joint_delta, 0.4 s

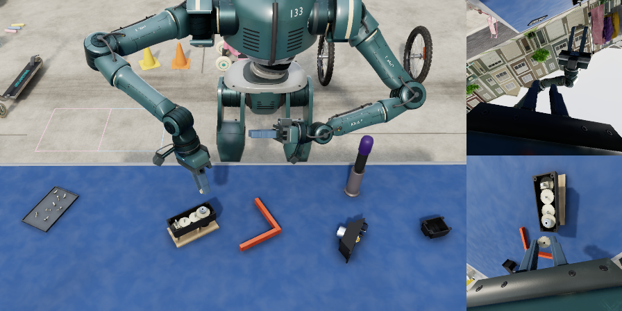R joints 92 55 -108 107 -98 53 107, 491 -202 142, 27 26 -93, -74 -57 -37, 24. L joints 36 43 -80 115 10 18 -3, 324 -58 187, 14 -98 11, 79 18 58, 22. Torso joints 403. Base. Camera 1232 -108 1035, -69 -1 -72, 0 100 -1

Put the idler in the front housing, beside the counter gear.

R509414499381566618572497
